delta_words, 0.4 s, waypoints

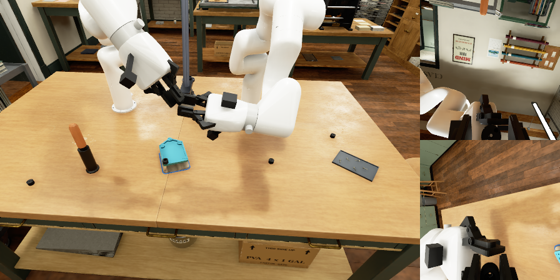R -94 289 521, 58 77 -27, -75 63 18, 20. L -54 325 527, -98 -17 7, -10 16 -98, 40. Camera 1427, 0 64 77, 100 -1 0

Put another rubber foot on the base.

R left 18 down 8 away 16 tipnear 3 ccw 12 tipleft 3 close 20 L right 54 down 46 away 13 tipnear 18 ccw 1 tipright 10 open 24
